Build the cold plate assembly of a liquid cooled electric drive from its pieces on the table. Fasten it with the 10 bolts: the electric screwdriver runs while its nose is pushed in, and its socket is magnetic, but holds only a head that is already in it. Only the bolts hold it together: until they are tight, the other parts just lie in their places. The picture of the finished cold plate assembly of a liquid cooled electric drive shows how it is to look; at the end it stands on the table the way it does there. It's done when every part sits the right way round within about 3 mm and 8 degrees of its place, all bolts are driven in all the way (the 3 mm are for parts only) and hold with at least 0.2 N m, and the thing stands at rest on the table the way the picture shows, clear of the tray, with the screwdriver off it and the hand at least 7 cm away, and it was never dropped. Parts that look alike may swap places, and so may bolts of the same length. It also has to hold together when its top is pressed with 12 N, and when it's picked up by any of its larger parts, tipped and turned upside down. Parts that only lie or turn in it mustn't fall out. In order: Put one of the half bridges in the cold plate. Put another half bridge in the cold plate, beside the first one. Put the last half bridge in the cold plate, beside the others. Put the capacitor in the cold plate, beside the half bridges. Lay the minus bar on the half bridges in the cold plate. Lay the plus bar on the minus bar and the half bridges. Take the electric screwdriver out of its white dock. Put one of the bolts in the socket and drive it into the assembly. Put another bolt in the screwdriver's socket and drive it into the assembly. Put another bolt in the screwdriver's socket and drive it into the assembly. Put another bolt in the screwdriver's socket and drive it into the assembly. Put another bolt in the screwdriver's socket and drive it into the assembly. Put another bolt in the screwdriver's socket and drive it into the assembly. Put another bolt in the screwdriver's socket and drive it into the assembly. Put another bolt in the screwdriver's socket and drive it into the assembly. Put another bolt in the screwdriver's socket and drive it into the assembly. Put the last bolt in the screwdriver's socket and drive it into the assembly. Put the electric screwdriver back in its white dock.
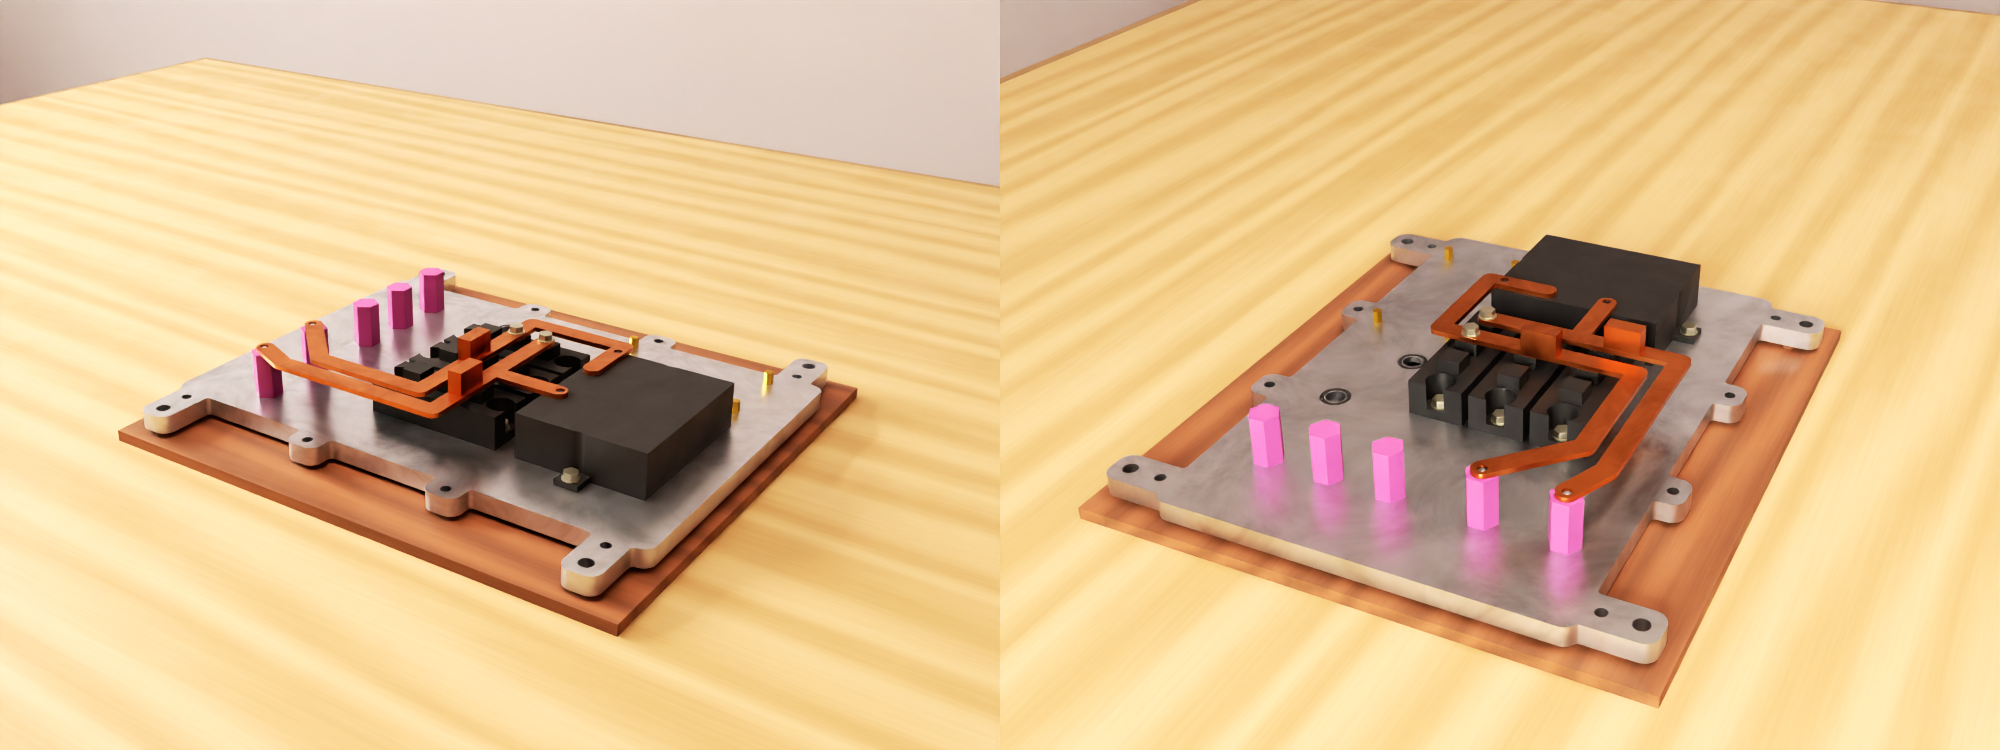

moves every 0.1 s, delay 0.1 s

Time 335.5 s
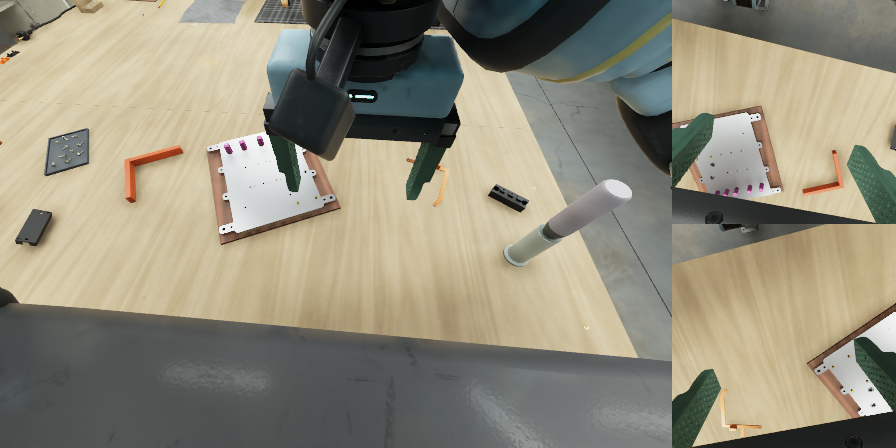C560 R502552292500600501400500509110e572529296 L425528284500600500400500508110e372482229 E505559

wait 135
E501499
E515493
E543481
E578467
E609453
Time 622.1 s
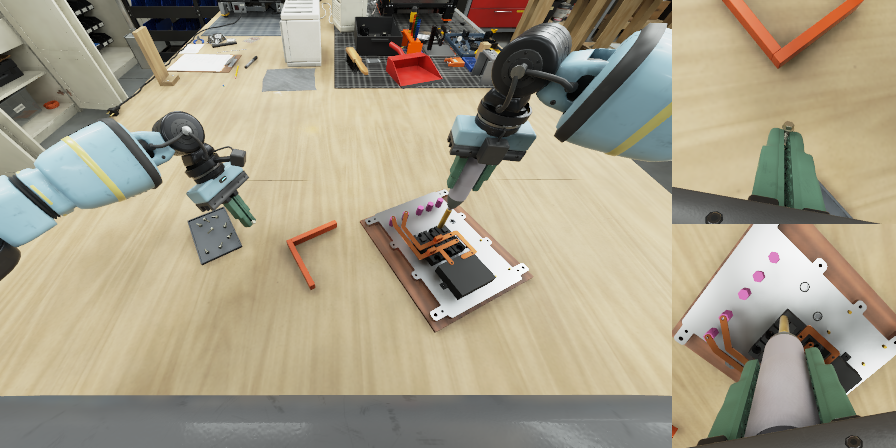C552 R560587341500600500599500483036e612538285 L458612338553579469458492410003e393562288 E500552

R500504500 L554494492489503472500
R500505500 L554493492489503472500
L553492492489502473500
L550492492489502474500
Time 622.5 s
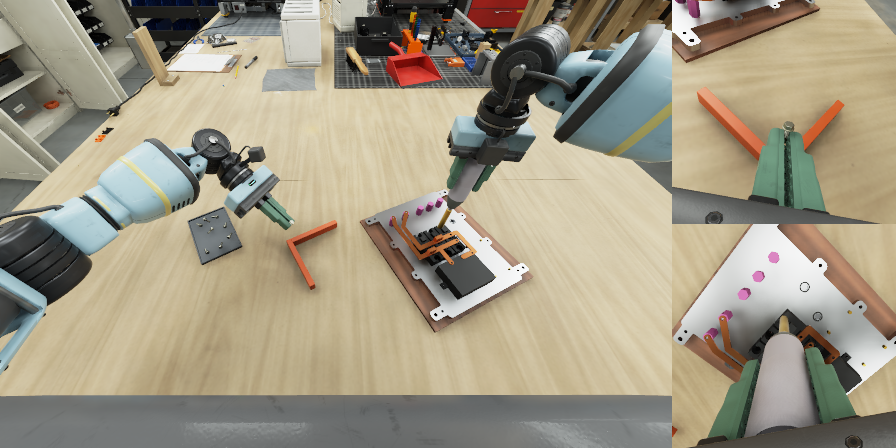C552 R560587341500600500599500483036e611539285 L479609335575549456452496412003e406574290 E500552

L543493493491501479500
R500505500 L535493493494501485500e522512501
L524493494497500491500
L514494496
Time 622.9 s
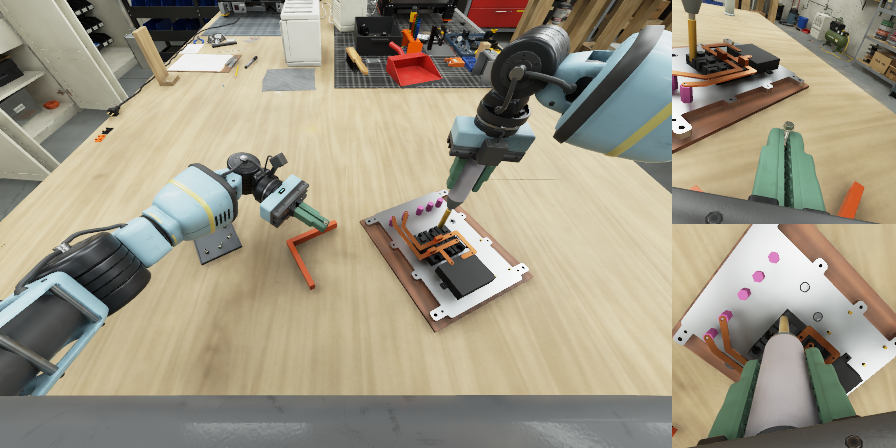C552 R560587341500600500599500483036e611538285 L497605331585520451450500414003e416580290 E500552

R499504500 L506494499
R499505500 L502495500
L500497501
R500505499
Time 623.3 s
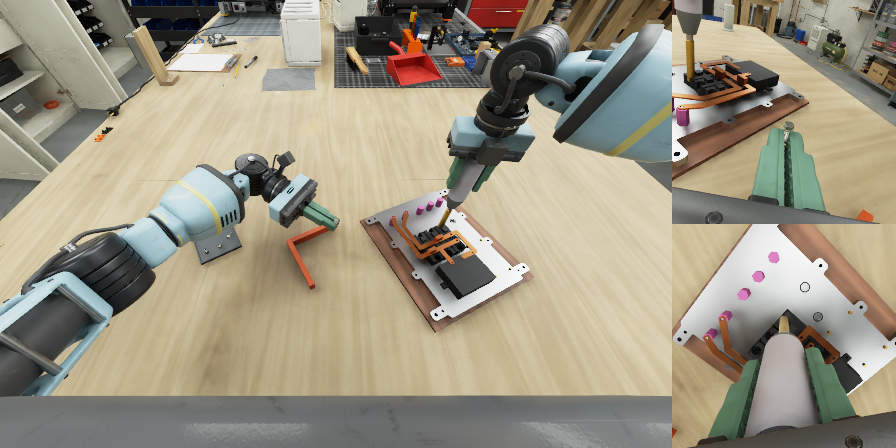C552 R560587341500600500599500483036e611539285 L498603331585520451450500413003e416580290 E500552

R500505500
L500500500
hold
R500505500
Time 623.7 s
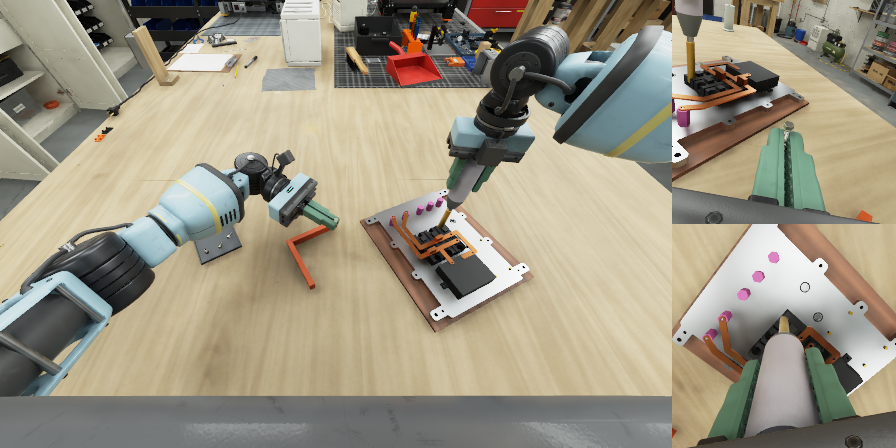C552 R560587341500600500599500483036e611539285 L498603331585520451450500413003e416580290 E500552

hold
hold
hold
hold
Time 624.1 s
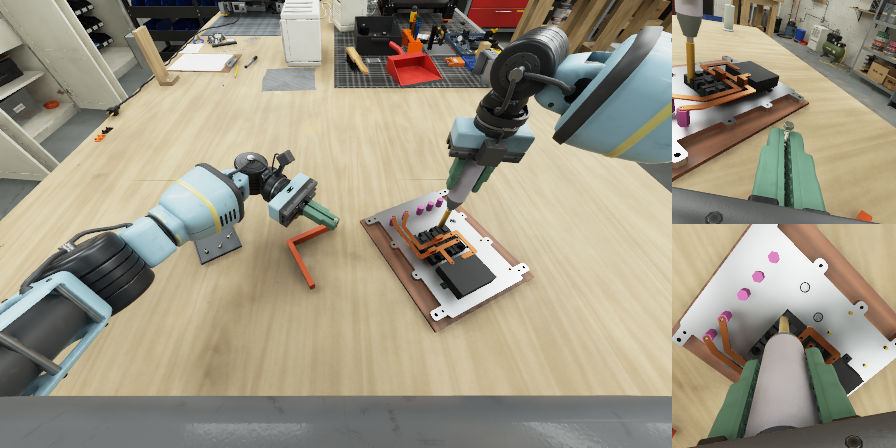C552 R560587341500600500599500483036e611539285 L498603331585520451450500413003e416580290 E500552

hold
hold
hold
hold
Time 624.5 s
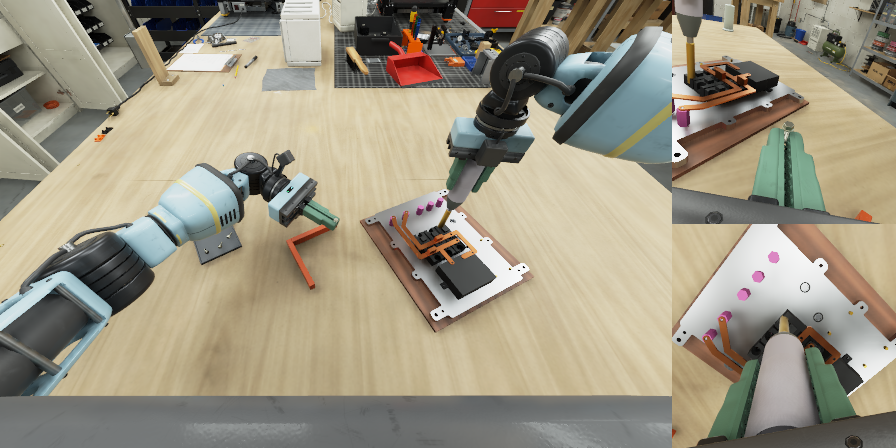C552 R560587341500600500599500483036e611539285 L498603331585520451450500413003e416580290 E500552

hold
hold
hold
hold
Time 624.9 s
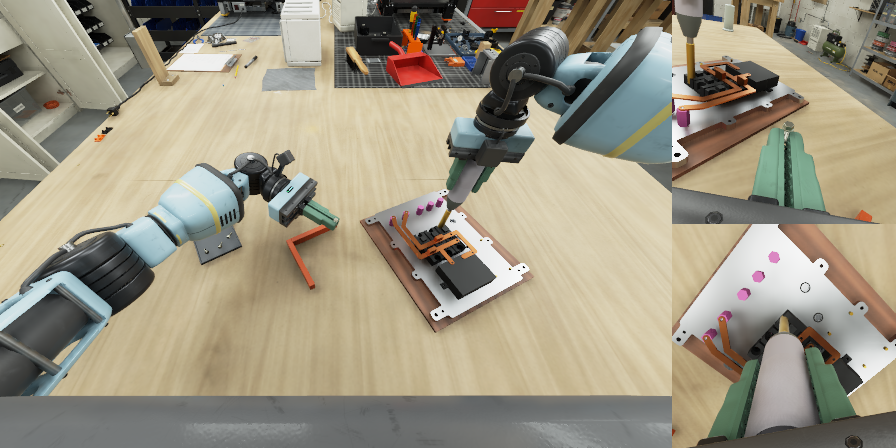C552 R560588341500600500599500484036e611539285 L498603331585520451450500413003e416580290 E500552

hold
hold
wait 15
R500501500
R500496500
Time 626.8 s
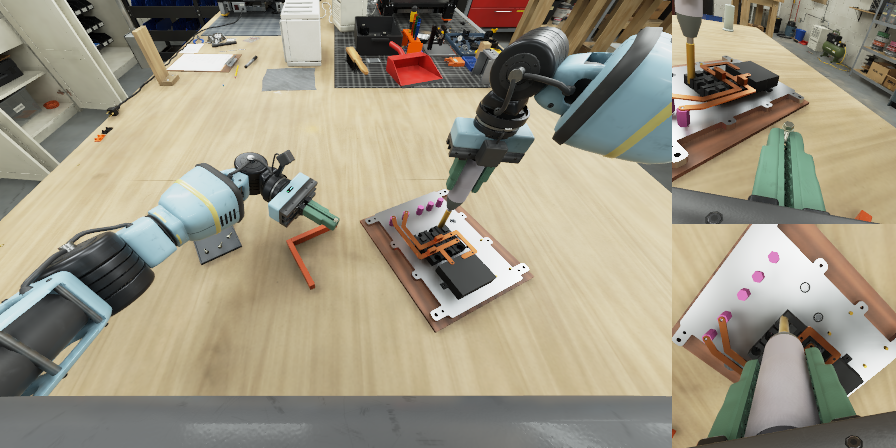C552 R560587341500600500599500483036e611539284 L498603331585520451450500413003e416580290 E500552

R500490500
R500483500
R499474500
R498470500
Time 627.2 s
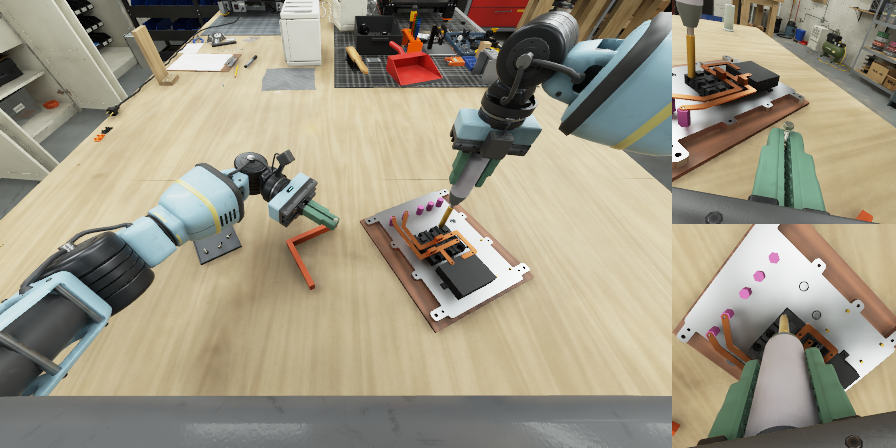C552 R560579341500600500599500483036e611536285 L498603331585520451450500413003e416580290 E500552

R491470498
R478475496
R464480495500501499500
R455484493e474487515
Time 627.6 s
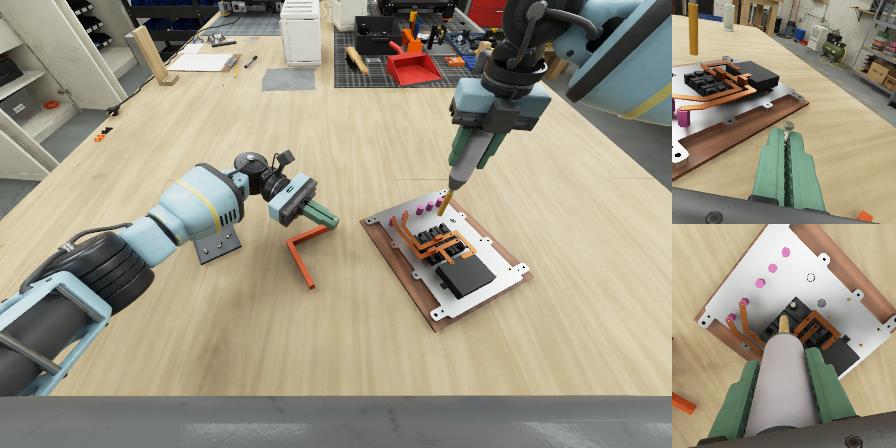C552 R551570340500600500598500483036e605531288 L498603330585520451450500413003e416580290 E500552

R452487493500501500500
R451488493
R451488493500502500500 L500499500
R449488492500502500500
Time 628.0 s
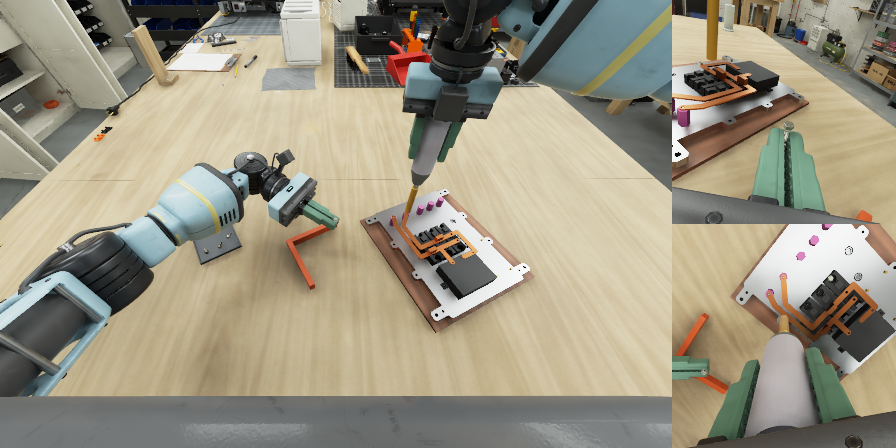C552 R527564336501600500598500480036e592526294 L498603330585520451450500413003e416579290 E500552

R449488490
R450488489500501500500
R453490490
R458493491500501500500
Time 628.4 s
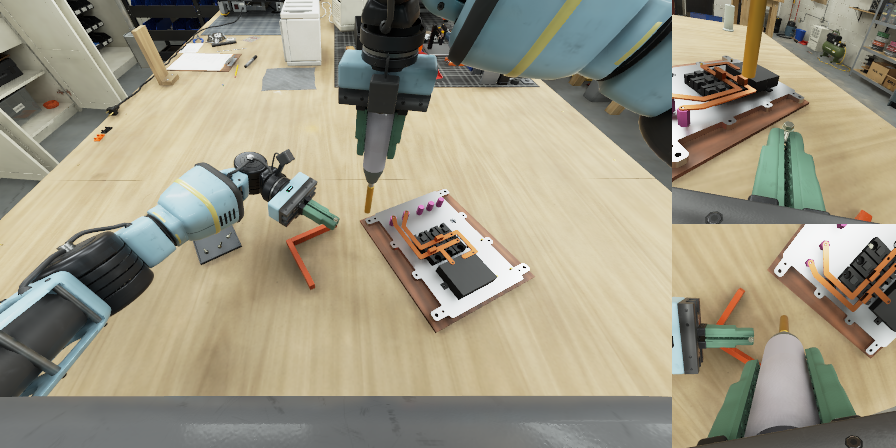C552 R506560332501600500598499479036e575523298 L498603330585520451450500413003e416579290 E500552

R467498493500501501500
R478502496
R488504498
R496505499
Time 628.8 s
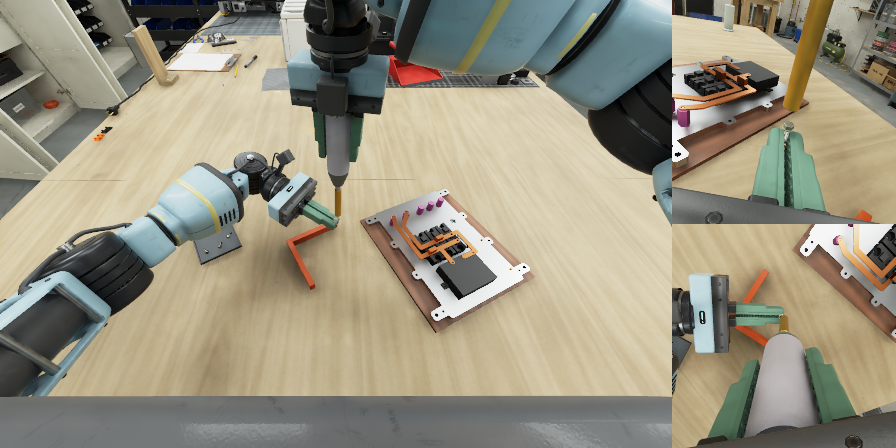C552 R498561331500600500598500478036e566523299 L498603330585520451450500413003e416579290 E500552

hold
R501501500 L500499500
hold
hold
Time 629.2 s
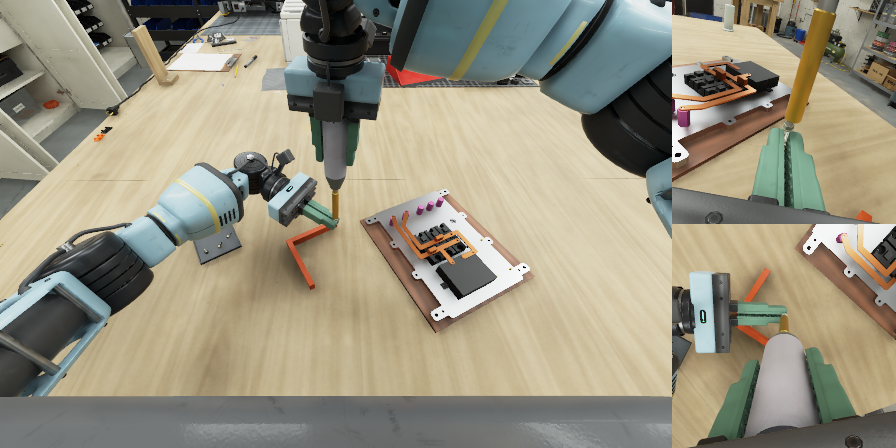C552 R498562331500600500598500478036e566523299 L498603330585520451450500413003e416579290 E500552

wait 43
L500498500
L500497500
L499496500
L499496499500501500500
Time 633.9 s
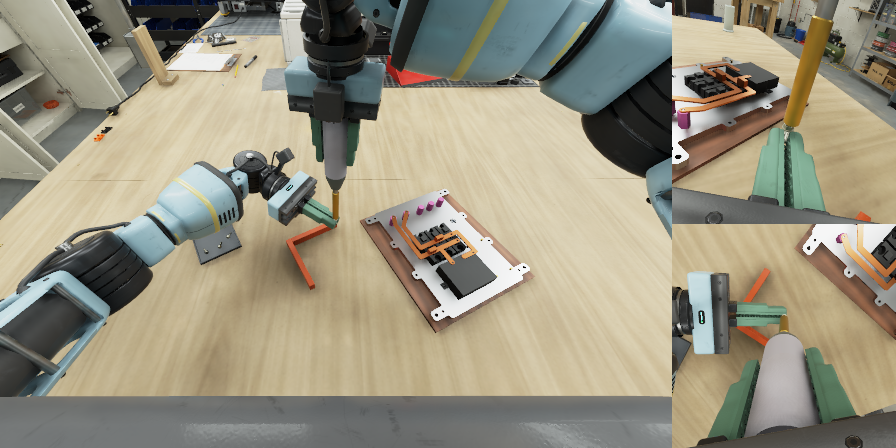C552 R498562331500600500598500478036e566523299 L498602330585520451450499413003e415579290 E500552

L500496499500505500500
L501497500500509500500
L501498500500510500500
L500501500500509500500
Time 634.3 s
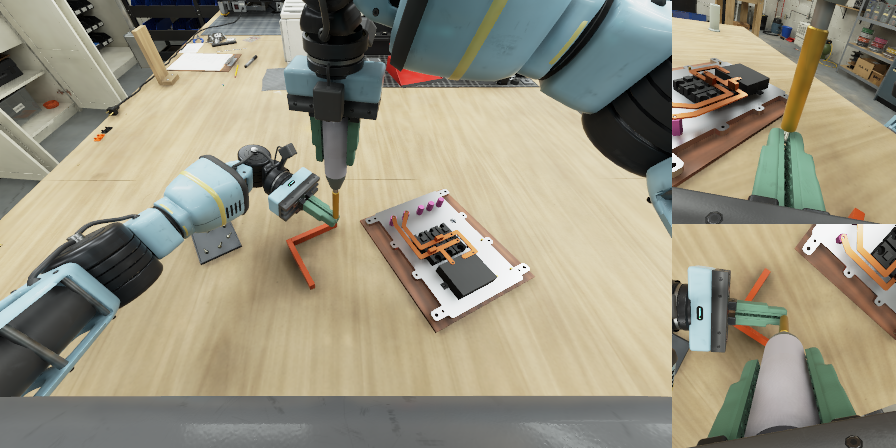C552 R498562331500600500598500478036e566523299 L498601330579520442441499419003e423576293 E500552

hold
hold
hold
hold
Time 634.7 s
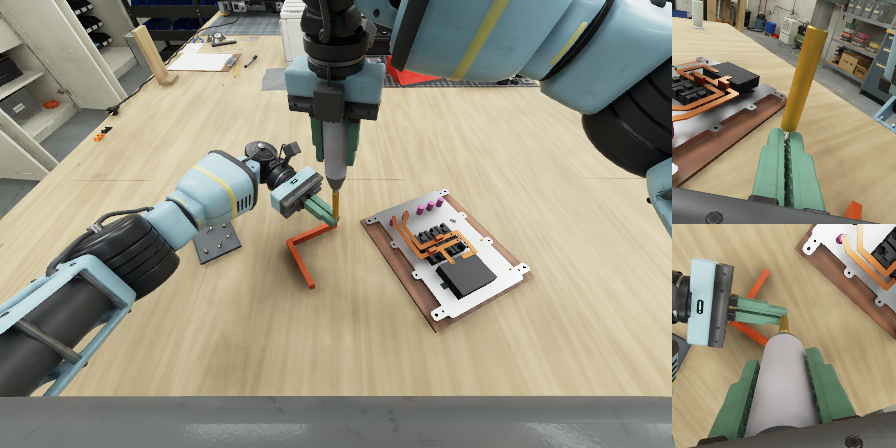C552 R498562331500600500598500478036e566523299 L498601330577520439438500422003e426575294 E500552

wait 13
L500500500500500500514
L500500500500500500509
hold
hold
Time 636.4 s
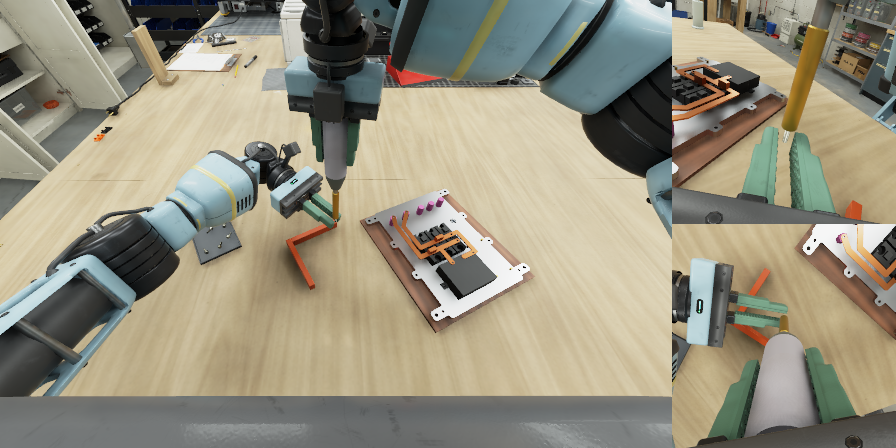C552 R498562331500600500598500478036e566523299 L498601330577520439438500422012e426575294 E500552

L498500501
L492501505
R502499499 L483503509499499504500e504490503
R511499499 L471506510497497515500
R522500499 L461507508496494526500
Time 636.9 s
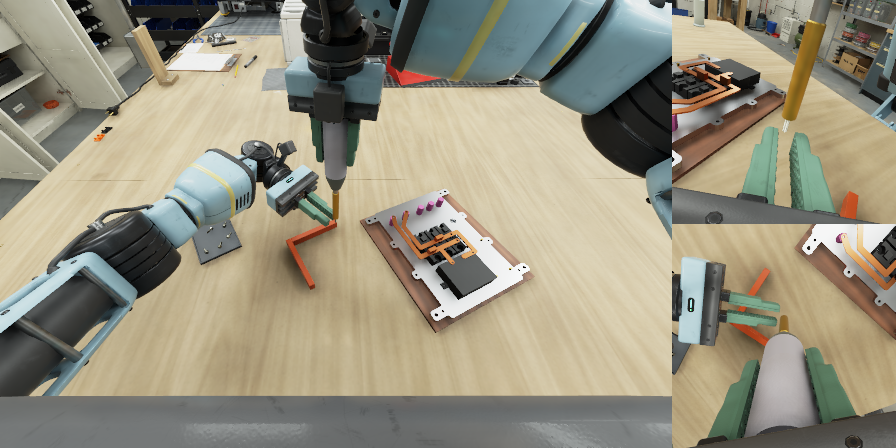C552 R498563330500600500598500478036e568524299 L493602333576523439439496421012e426572295 E500552

R534502498 L454508506495490533500
R543502497 L452507505495488535500
R550502497 L451507505495485536500
R552502497 L452508504496482535500
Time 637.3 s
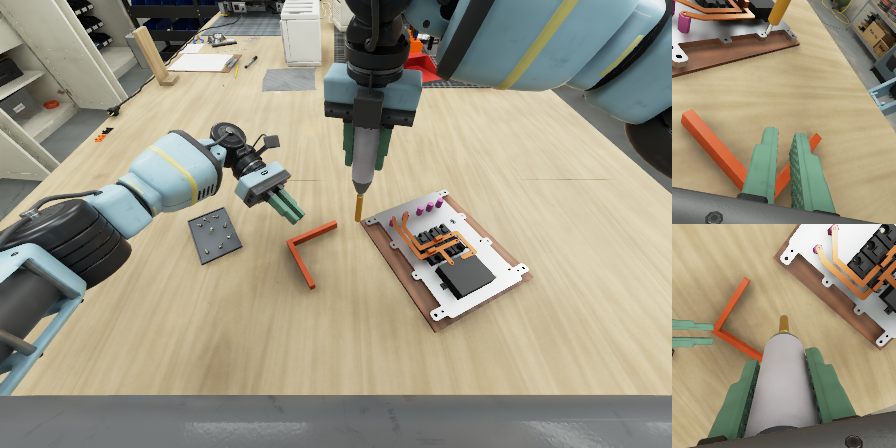C552 R514564330500600500598500478036e585526297 L473606336566554448461464415012e407564294 E500552

R551501497 L451509504498480534500
R550502497 L451509504500478532500
R551502497 L451508505502476531500
R552503496e538503477 L452508505503474530503
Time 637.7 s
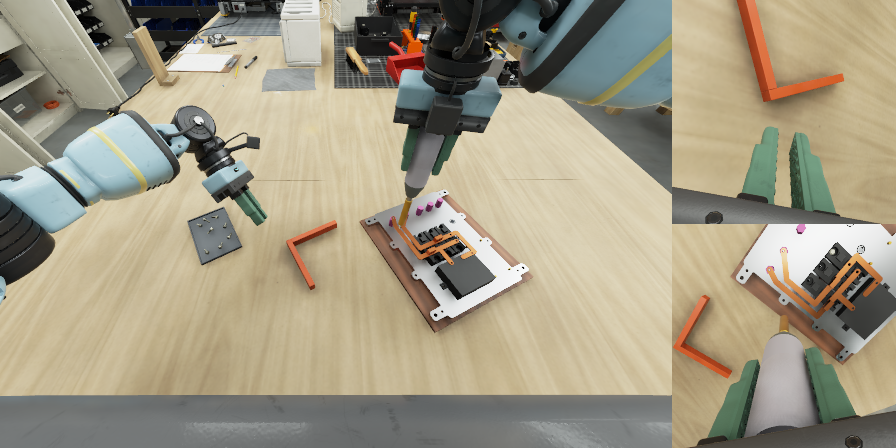C552 R537566328500600500598501478036e603529289 L452610338546582464511455411012e391555288 E500552

R551502496 L453508506505473528500e476480487
R549503497e533504475 L452508508507472526496
R545510496 L452513505508472524500
R536507499 L457506508511474520500
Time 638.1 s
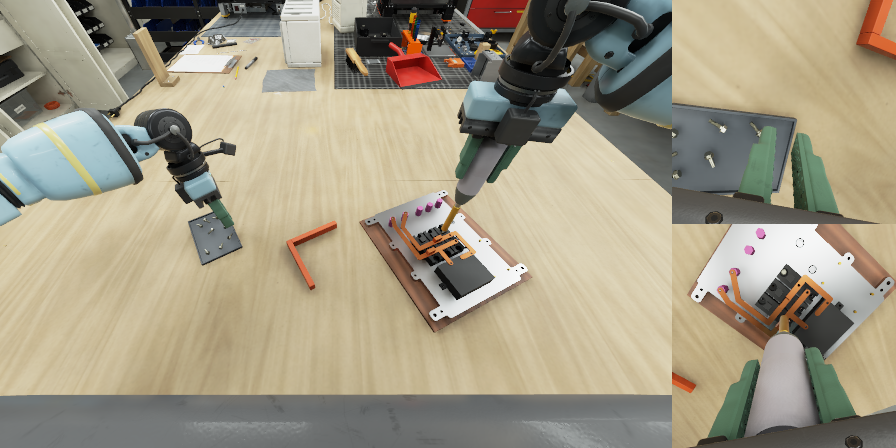C552 R560570327499600501598501478036e618533279 L429615342515598489565482426010e381548283 E500552

R522520498 L466520502508480515500
R509521499 L477521504506486510500
R503523500 L488521502503493505500
R501521500 L496515501
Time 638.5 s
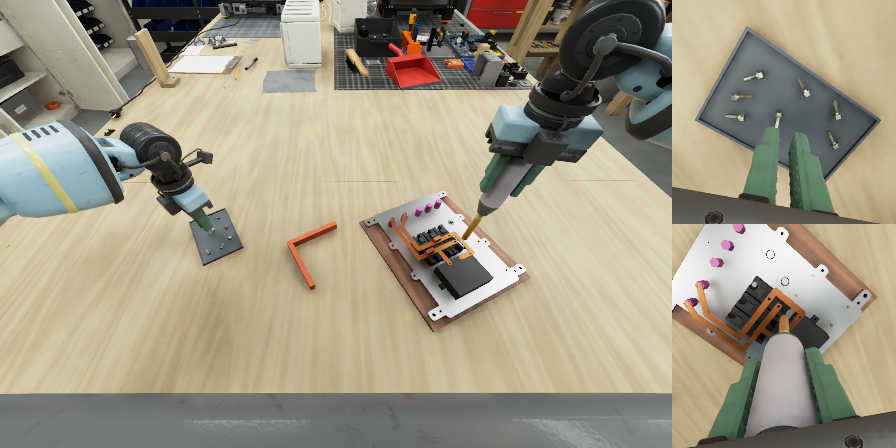C552 R567578327500600500598500478036e622538275 L418623343501600499581499441010e378550280 E500552

R500514500 L500508499
R499508500
R499504500
R499503500
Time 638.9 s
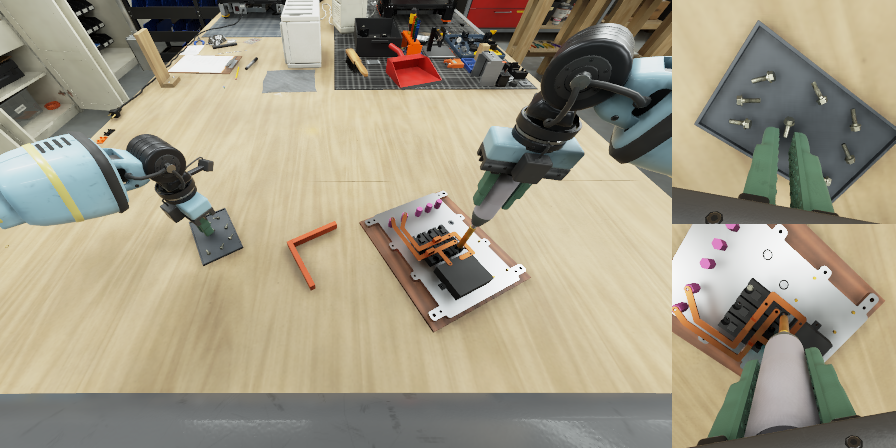C552 R567584327500600500598500478036e622540275 L418626343500600500581500442010e379551280 E500552

R500501500
R500500500
hold
hold
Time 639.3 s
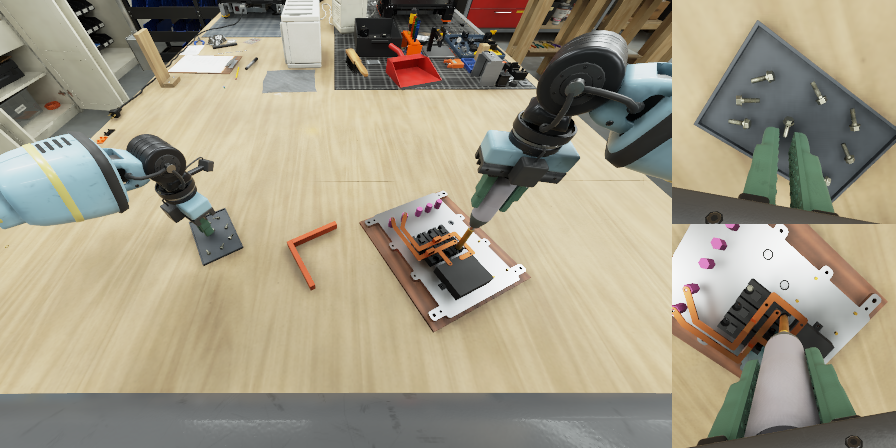C552 R567585327500600500598500478036e622540275 L418626343501600500581500442010e379551280 E500552

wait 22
R500500500 L500501500
R501502500 L500503499
R501503500 L500505498500499501500
R501502500 L500505498
R500501500 L501505499
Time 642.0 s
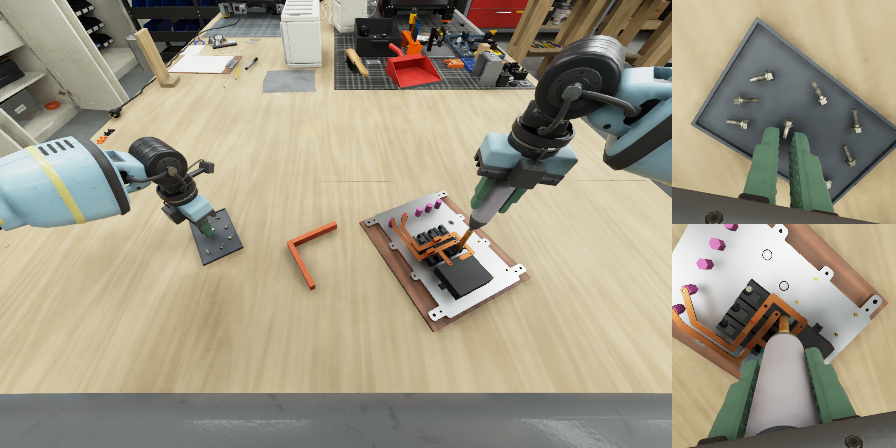C552 R567586327500600500598500478036e622541275 L418628343500600500582500442010e379551280 E500552

L500505500
L500504501
L500502500
L500501500
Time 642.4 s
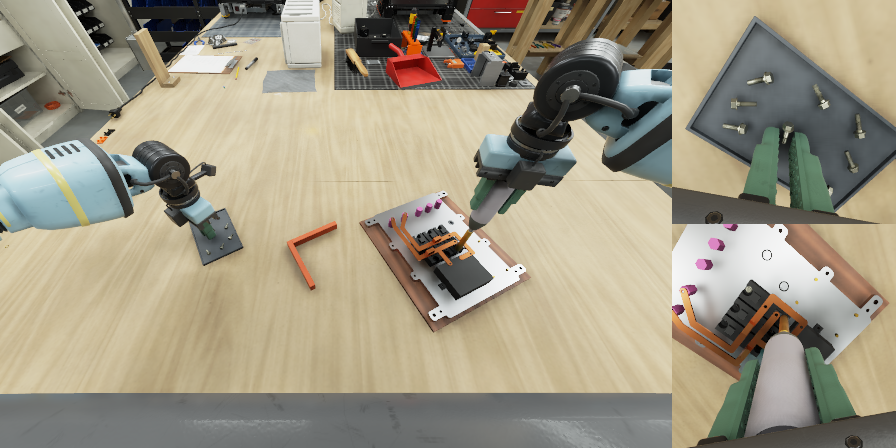C552 R567587327500600500598500478036e622541275 L418629343500600500582500442010e379552280 E500552

hold
hold
L499500500500500500489
hold
hold
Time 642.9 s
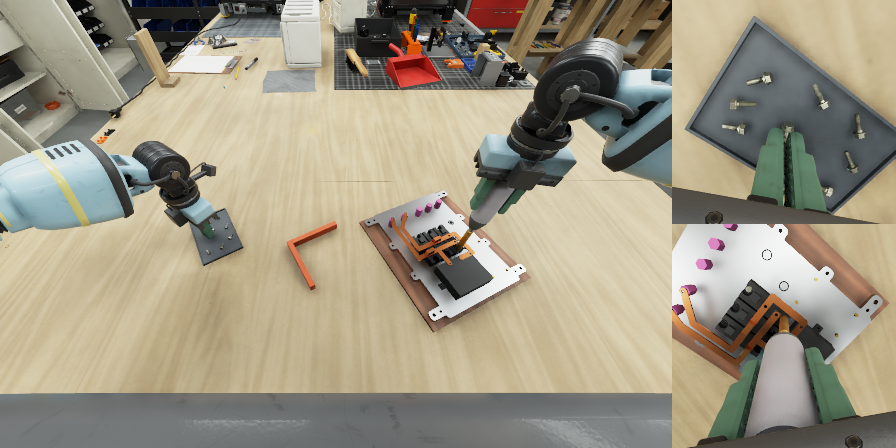C552 R567587327500600500598500478036e622541275 L418629343500600500582500442003e379552280 E500552

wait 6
L500496500
L500491499
L500488500
L500489500
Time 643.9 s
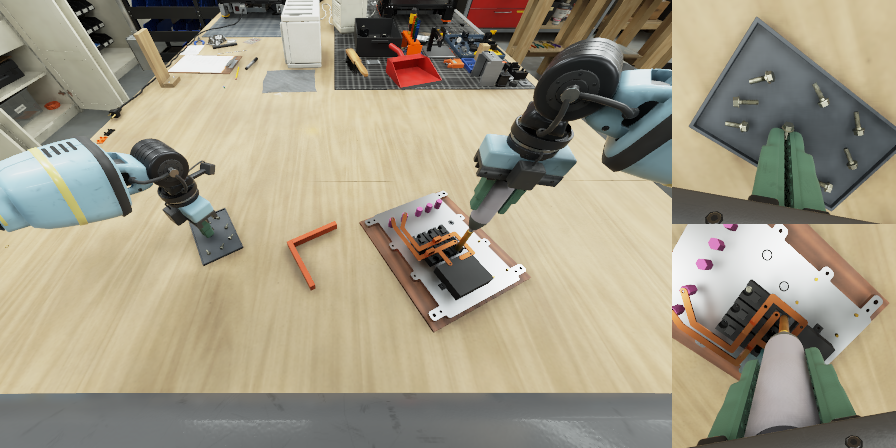C552 R567587327500600500598500478036e622541275 L418626343500600500582500442003e378551280 E500552

L500492500
L500497500
hold
hold
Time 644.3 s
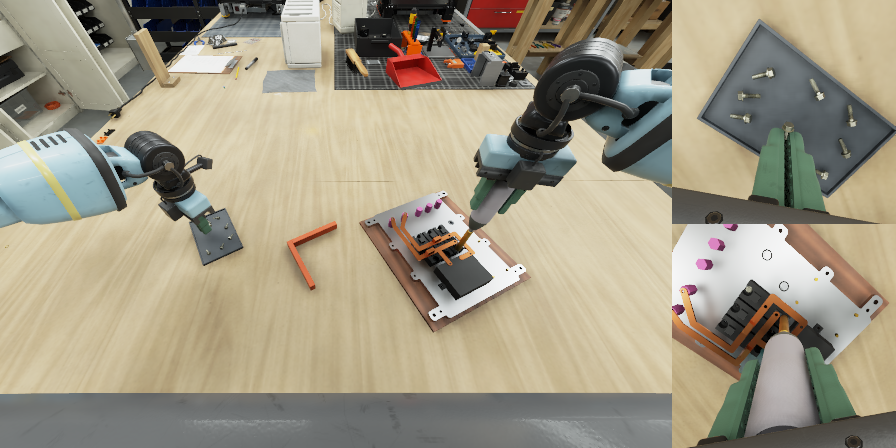C552 R567587327500600500598500478036e622541275 L418624343500600500582500442003e378550280 E500552

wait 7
R500500500 L501494500500500499500
R500501499 L503487499500501498500
R500502499 L514483498497508493500
R500502500 L529484497494517486500
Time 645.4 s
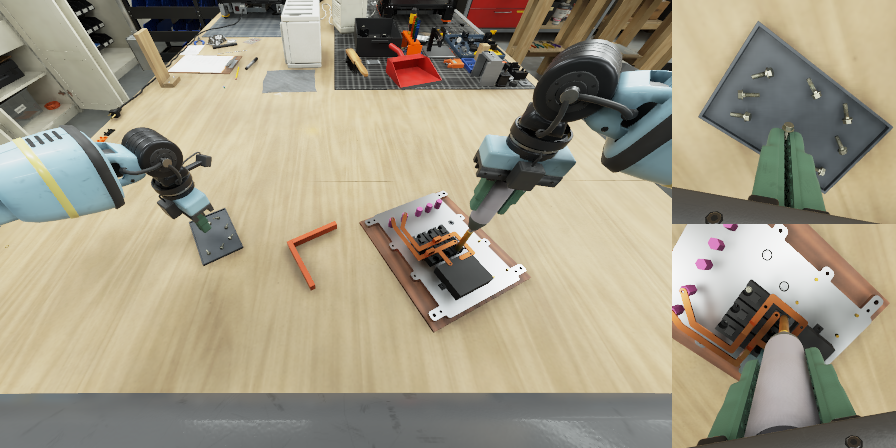C552 R567588327500600500598500478036e622541275 L421620342505600498579495439003e378549280 E500552

R500503501 L540488495492523480500
R500503500 L545492494492526476500
R500504500 L548493494495526473500
R500506500 L550493494497526472500
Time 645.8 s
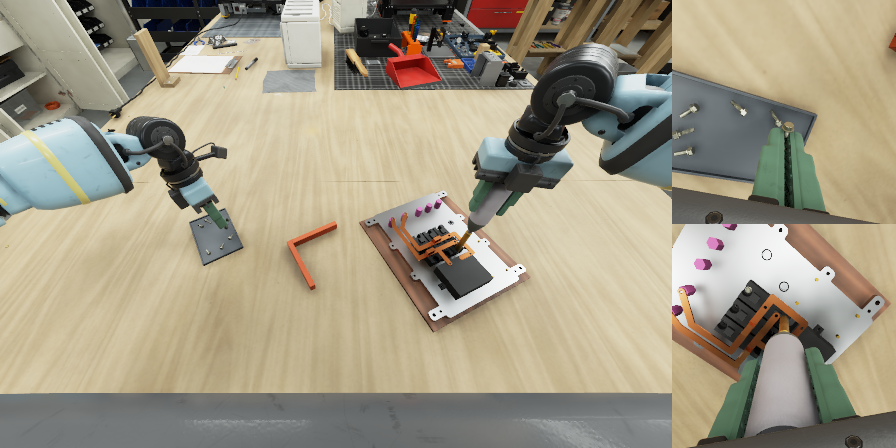C552 R567588327500600500598500478036e622542275 L439615340534592481545466417003e384553284 E500552

R500506500 L551494494499525471500
L552494495501523469500
L551494495503520468500
L551494494505519468500e527523508
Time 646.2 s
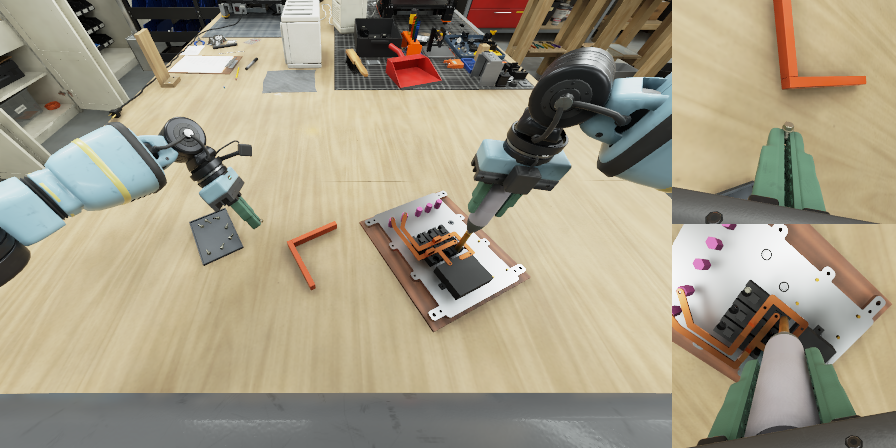C552 R567589327500600500598500478036e622542275 L462613338562570465496458409003e394564288 E500552

L551494493506517467500
L552493494507515466500
R500505500 L551494494508512467500
L548493494509509469500
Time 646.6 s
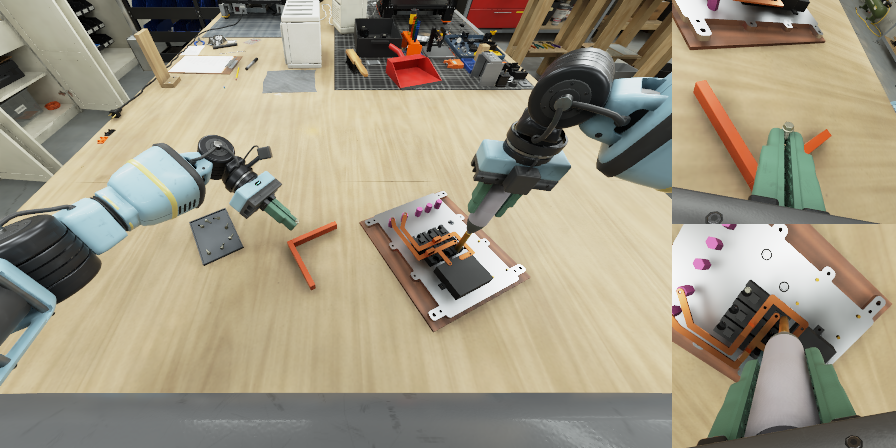C552 R567589327500600500598500478036e622542275 L484610335580538454459479411003e409575291 E500552

L539493493507506475500
L530493493505504483500
R500504500 L519494495503501491500
R500505500 L510496497501500497500
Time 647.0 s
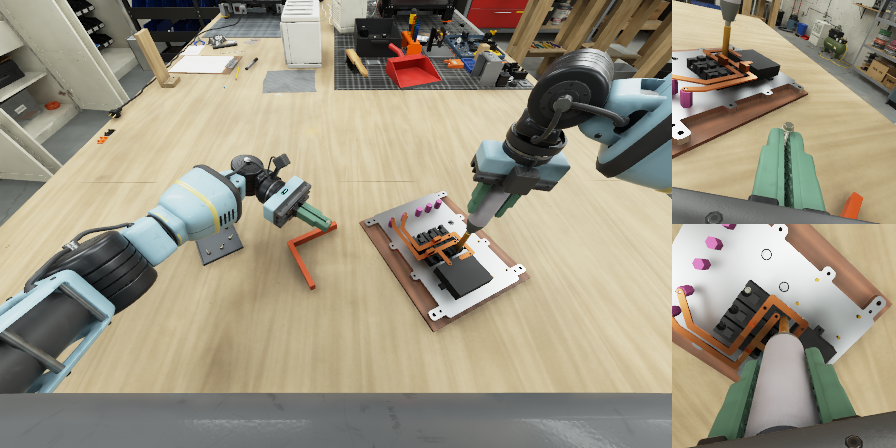C552 R567589327500600500598500478036e622542275 L497607332585519451450499413003e418581291 E500552

L504496499
R500505500 L502496500
L500497500
R500505500
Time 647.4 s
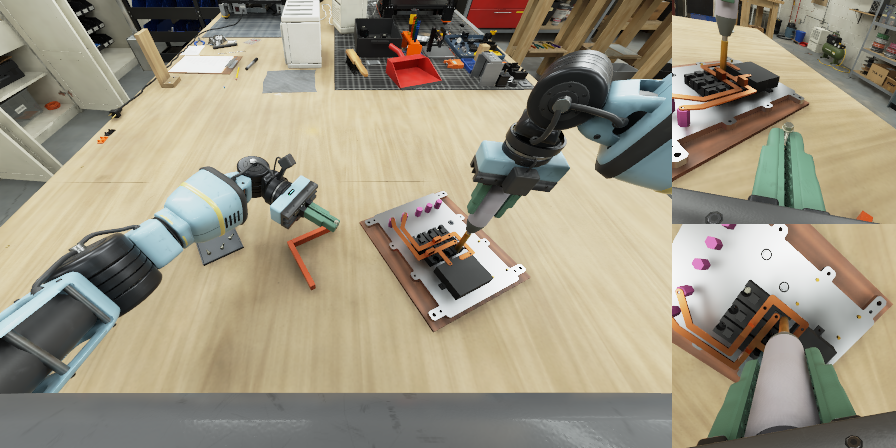C552 R567590327500600500598500478036e622542275 L498605331585519451450499413003e418581291 E500552

hold
hold
hold
R501505500
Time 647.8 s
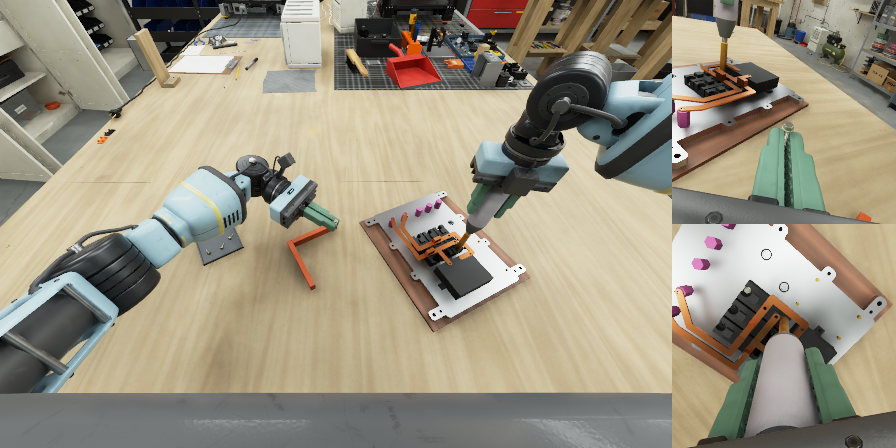C552 R567590327500600500598500478036e622542275 L498605331585519451450499413003e418581291 E500552

hold
hold
hold
hold
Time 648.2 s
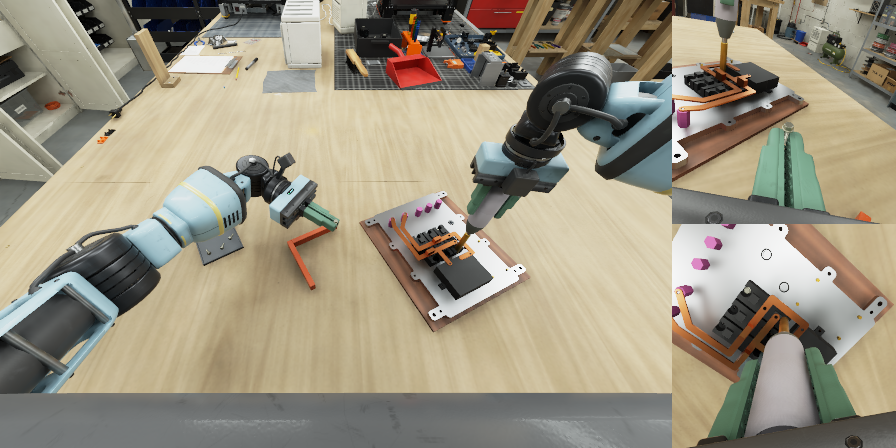C552 R567590327500600500598500478036e622542275 L498605331585519451450499413003e418581291 E500552

hold
hold
hold
hold
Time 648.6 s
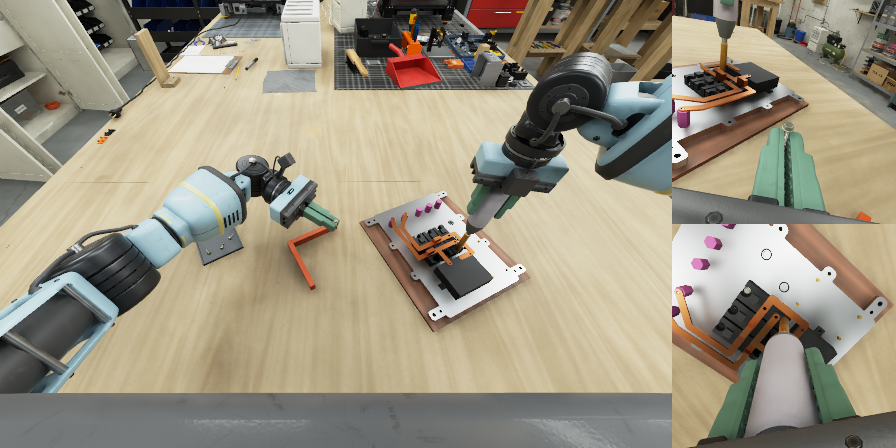C552 R567590327500600500598500479036e622542275 L498605331585519451450499413003e418581291 E500552

hold
hold
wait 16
R500502500
R500497500
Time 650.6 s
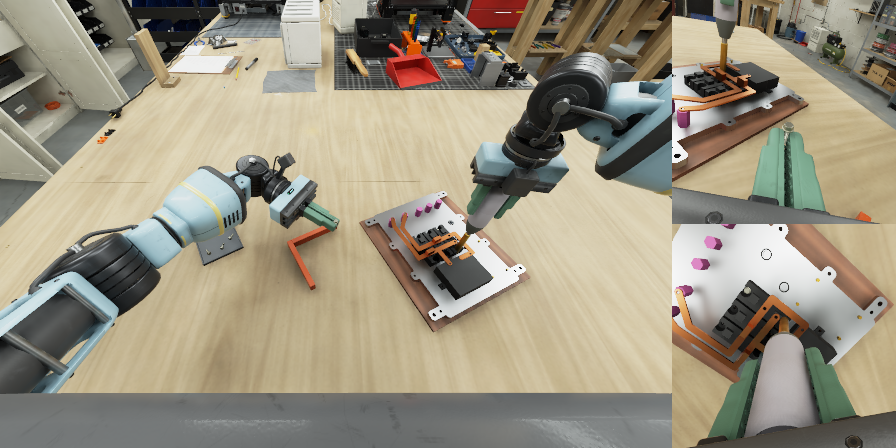C552 R567590327500600500598500478036e622542275 L498605331585519451450499413003e418581291 E500552

R500491499
R500486499
R500477500
R499471500
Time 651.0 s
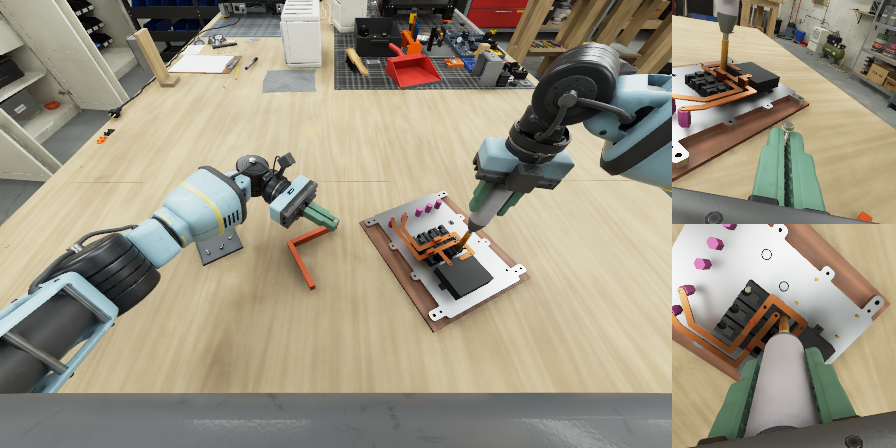C552 R567585327500600500598500478036e622540275 L498605331585519451450499413003e418581290 E500552

R494470501
R482474501
R469479502 L500500500
R460483503500501500500
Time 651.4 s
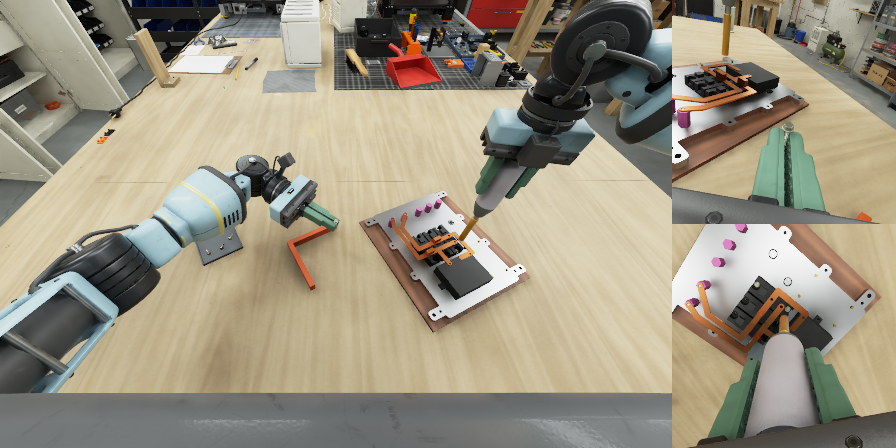C552 R560574328500600500598500478036e617536280 L498605331585519451450499413003e418581290 E500552

R455486503e471488523
R453488503 Le499498501
R452489502500501500500
R452488502
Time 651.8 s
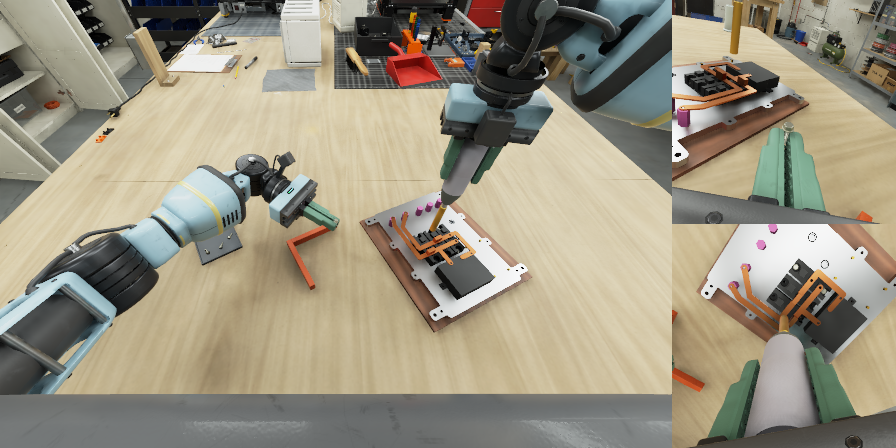C552 R540568329500600500597500477036e603530289 L498605332585519451450500413003e418580291 E500552

R452492501500501500500e463484517
R452489502
R451489503501501500500
R450491503
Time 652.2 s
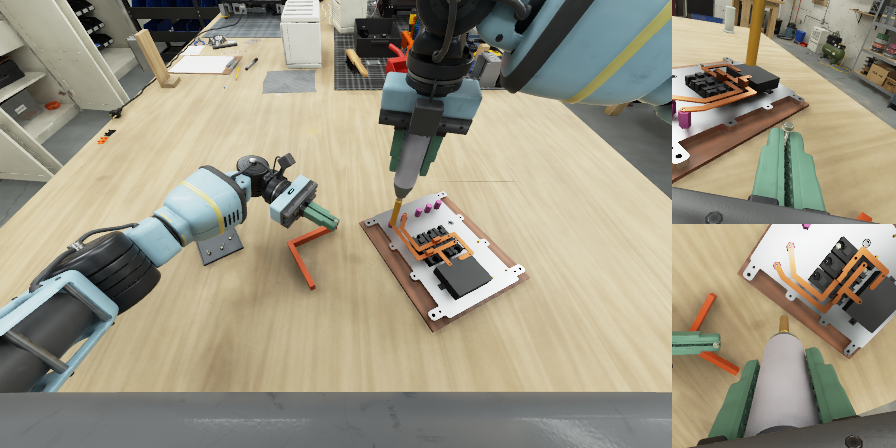C552 R521566330500600500597500476036e586526297 L498606332585519451450499413003e418580291 E500552

R453491504
R459495503
R468499502500501500500
R479502501
